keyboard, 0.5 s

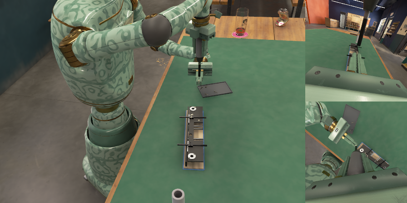R 142 577 1036, 0 100 0, 70 0 -72, 33. L 142 731 1044, -18 6 -98, -98 0 18, 2. Base. Camera 856, -5 62 78, 100 9 0

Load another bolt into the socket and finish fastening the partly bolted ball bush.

R> a1 f15 x32 L> x2
